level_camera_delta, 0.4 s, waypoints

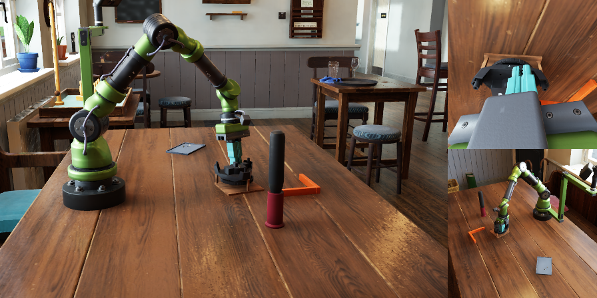R 38 425 1437, 11 99 -13, 79 0 62, 5. Camera 489, 0 26 97, 100 0 0

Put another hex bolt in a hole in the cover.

R501502499506500505496
